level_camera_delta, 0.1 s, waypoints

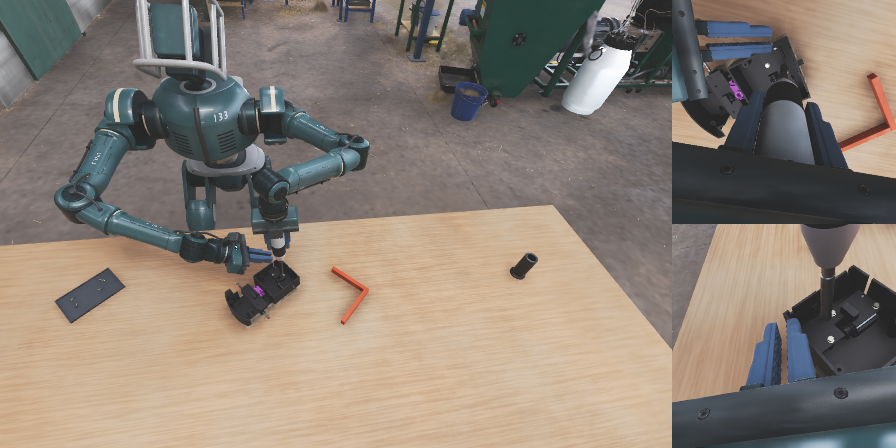R -154 793 548, 81 52 26, 31 0 -95, 8. L -111 688 518, 0 100 0, 99 0 14, 37. Base. Camera 863, 5 75 65, 100 -6 0

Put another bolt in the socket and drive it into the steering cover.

R500500500500500501501 L500498500499499500463 B500501500
